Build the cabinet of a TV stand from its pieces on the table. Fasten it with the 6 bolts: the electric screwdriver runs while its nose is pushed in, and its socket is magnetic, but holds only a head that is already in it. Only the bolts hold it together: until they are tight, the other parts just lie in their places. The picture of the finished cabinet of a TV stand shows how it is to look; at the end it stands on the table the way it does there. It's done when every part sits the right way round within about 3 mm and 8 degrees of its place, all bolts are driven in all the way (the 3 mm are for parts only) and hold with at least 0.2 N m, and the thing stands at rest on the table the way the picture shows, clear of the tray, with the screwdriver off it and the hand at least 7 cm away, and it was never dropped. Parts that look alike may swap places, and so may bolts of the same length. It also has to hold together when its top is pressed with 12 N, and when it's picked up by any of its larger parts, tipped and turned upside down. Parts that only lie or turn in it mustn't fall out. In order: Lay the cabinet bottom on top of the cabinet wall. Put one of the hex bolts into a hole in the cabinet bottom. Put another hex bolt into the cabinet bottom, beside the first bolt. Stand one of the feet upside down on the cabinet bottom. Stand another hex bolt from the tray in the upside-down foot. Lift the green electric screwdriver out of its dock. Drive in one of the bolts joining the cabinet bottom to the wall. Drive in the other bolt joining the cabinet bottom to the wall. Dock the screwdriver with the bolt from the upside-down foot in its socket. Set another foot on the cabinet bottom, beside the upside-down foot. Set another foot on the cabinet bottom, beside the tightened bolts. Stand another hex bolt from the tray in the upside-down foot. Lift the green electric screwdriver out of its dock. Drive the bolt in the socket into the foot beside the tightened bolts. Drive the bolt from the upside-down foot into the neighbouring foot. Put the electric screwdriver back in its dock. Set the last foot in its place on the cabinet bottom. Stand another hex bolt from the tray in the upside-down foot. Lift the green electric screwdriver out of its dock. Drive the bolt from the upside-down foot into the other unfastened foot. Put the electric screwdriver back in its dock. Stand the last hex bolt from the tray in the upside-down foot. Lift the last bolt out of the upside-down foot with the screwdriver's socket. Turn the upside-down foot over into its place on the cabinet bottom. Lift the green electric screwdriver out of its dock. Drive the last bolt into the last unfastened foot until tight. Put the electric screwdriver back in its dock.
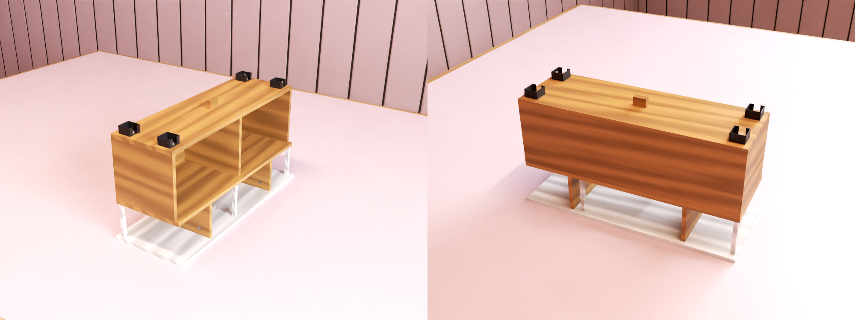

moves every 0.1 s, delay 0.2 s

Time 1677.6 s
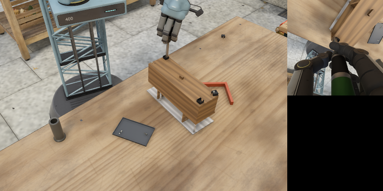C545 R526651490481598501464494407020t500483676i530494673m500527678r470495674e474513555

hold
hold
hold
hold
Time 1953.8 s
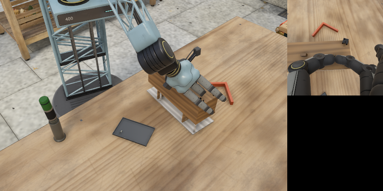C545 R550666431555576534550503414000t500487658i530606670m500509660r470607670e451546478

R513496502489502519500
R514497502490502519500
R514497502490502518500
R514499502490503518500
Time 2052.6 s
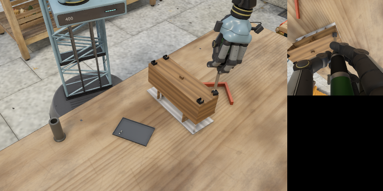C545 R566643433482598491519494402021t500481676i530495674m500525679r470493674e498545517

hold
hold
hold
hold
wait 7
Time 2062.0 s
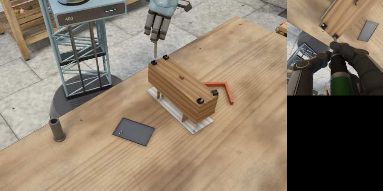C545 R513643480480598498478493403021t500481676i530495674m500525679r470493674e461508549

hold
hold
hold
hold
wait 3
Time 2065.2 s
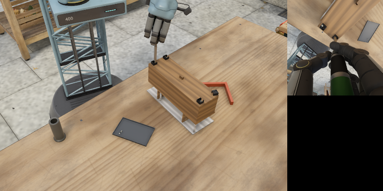C545 R513646480480598498478493403021t500481676i530495674m500525679r470493674e462509548

hold
R500500500
R500501500
R499501500
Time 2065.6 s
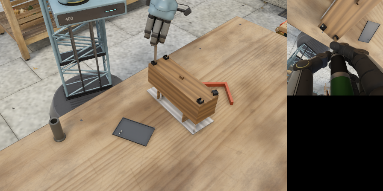C545 R513647480480598498478493403021t500481676i530495674m500525679r470493674e463509548

R499500499
R499500499
hold
R500501500
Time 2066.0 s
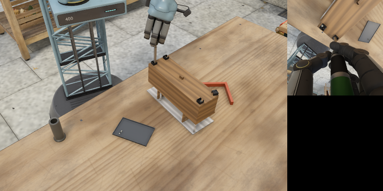C545 R512648480480598498478493403021t500481676i530495674m500525679r470493674e463509548

R500501500
R500501500
hold
R500500501
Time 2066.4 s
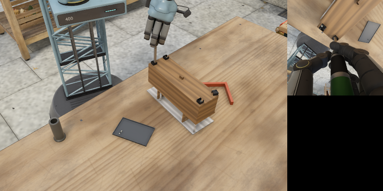C545 R513648480480598498478493403021t500481676i530495674m500525679r470493674e463509547

R500501501
hold
R500499500
hold
hold
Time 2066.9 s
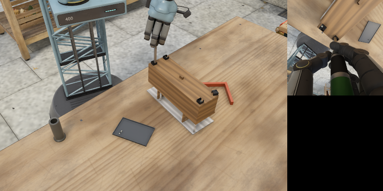C545 R513649480480598498478493403021t500481676i530495674m500525678r470493674e464509547

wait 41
R499499501
R500500502
R499500501
hold
R499500499i500499500
Rt500513495
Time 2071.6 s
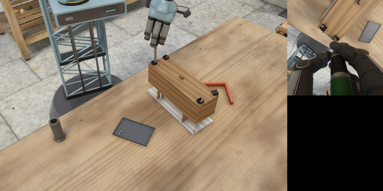C545 R513649480480598498478493403021t500481676i530495674m500525678r470493674e463509548

R500500499
hold
hold
R501500500
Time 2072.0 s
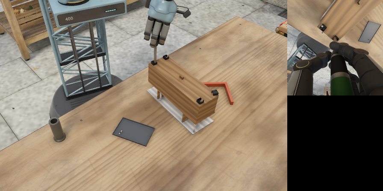C545 R512649480480598498478493403020t500481676i530495674m500525678r470493674e463509547

R500500500
hold
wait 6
Re495499495
hold
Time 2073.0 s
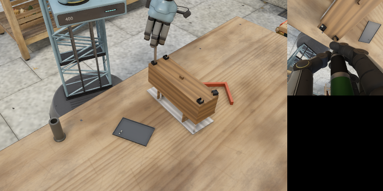C545 R513649480480598498478493403020t500481676i530494674m500525678r470493674e464509547

hold
Rm500478492
hold
hold
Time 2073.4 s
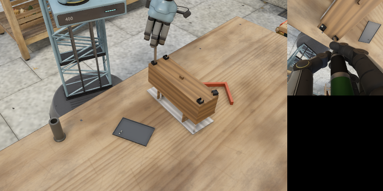C545 R513649480480598498478493403020t500481676i530494674m500525678r470493674e462509546

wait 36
R500502500
R500503500
hold
hold
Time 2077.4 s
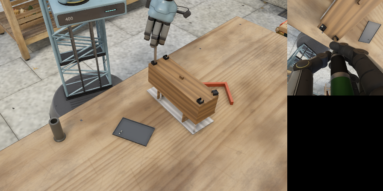C545 R513649480480598498478493403020t500481676i530494674m500525678r470493674e463509546

R499503500
hold
R500503500
R500503500
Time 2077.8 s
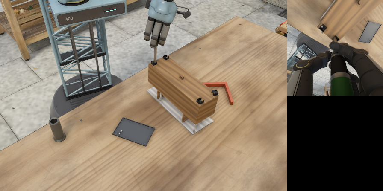C545 R512650480480598498478493403020t500481676i530494674m500525678r470493674e463509546

hold
hold
R500504500
hold
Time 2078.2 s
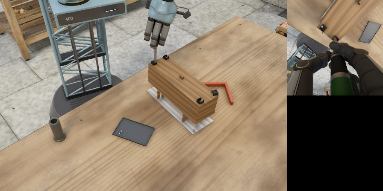C545 R513650480480598498478493403020t500481676i530494674m500525678r470493674e463509546

hold
Rt500512496
hold
hold
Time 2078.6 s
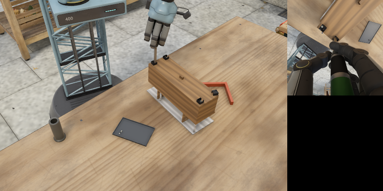C545 R513650480480598498478493403020t500481676i530494674m500525678r470493674e463510546

R499503500
hold
hold
hold
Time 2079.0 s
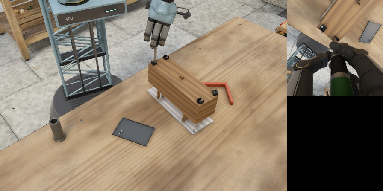C545 R513650480480598498478493403020t500481676i530494674m500525678r470493674e463509546

Re497500494
hold
hold
hold
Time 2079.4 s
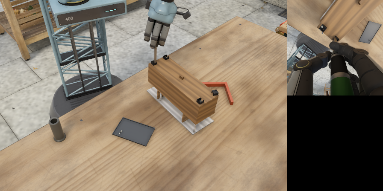C545 R512650480480598498478493403020t500481676i530494674m500525678r470493674e462509544

hold
hold
hold
hold
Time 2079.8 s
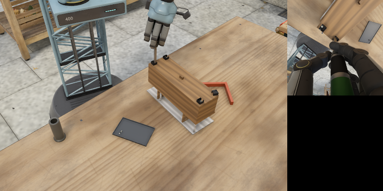C545 R512650480480598498478493403020t500481676i530494674m500525678r470493674e462509544

hold
hold
hold
hold
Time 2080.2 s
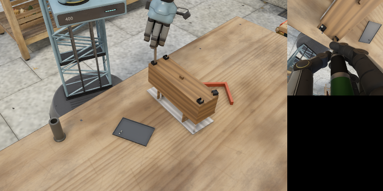C545 R512650480480598498478493403020t500481676i530494674m500525678r470493674e462509544

hold
hold
R500502500
hold
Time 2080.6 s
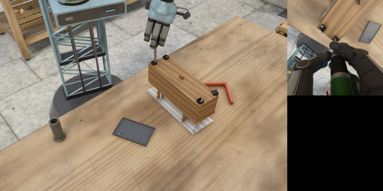C545 R512650480480598498478493403020t500481676i530494674m500525678r470493674e462509544

hold
hold
hold
hold
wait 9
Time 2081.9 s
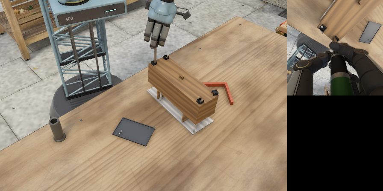C545 R512650480480598498478493403020t500481676i530494674m500525678r470493674e462509544

hold
hold
hold
hold
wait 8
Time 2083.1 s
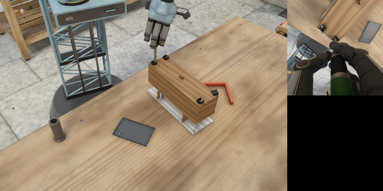C545 R512650480480598498478493403020t500481676i530494674m500525678r470493674e462509544

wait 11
R500503500
hold
R500503500
R500503500
R500504500
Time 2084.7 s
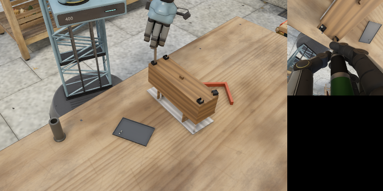C545 R512651480480598498478493403020t500481676i530494674m500525678r470493674e462509544

hold
hold
R500503500
hold
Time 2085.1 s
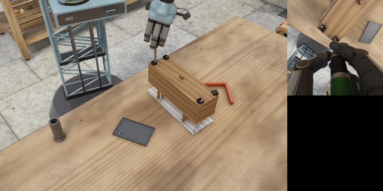C545 R513651480480598498478493403020t500481676i530494674m500525678r470493674e462510544

R500504500
hold
Rt500512495
hold
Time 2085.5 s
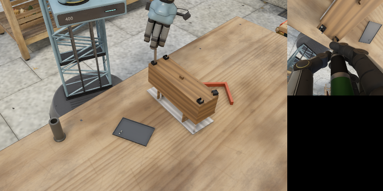C545 R512651480480598498478493403019t500482676i530494674m500525678r470493674e463510544

hold
hold
hold
hold
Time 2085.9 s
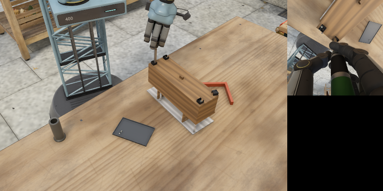C545 R512651480480598498478493403019t500482676i530494674m500524678r470493674e463510544

hold
hold
hold
hold
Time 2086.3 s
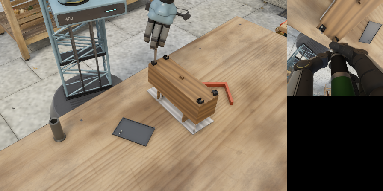C545 R512651480480598498478493403019t500482676i530494674m500524678r470493674e463510544

hold
hold
hold
hold
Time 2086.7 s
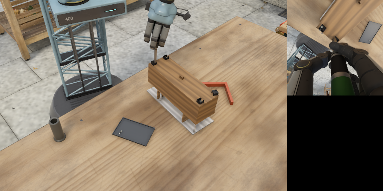C545 R512651480480598498478493403019t500482676i530494674m500524678r470493674e463510544

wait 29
Rt500513495
hold
hold
hold
hold
hold
hold
hold
hold
hold
hold
hold
hold
R500501500
R499498499
R497497497501500497500
R493499494504500493500i500501500
R488501491508500489500
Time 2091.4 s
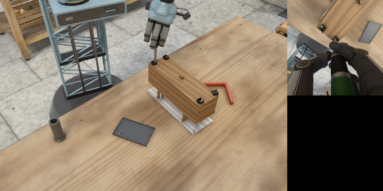C545 R512650480480598498478493403019t500482676i530494674m500524678r470493674e461509544

R484502488510500486500
R483503487511500484500i500501501
R483505487512500483500
R484507488511501484500
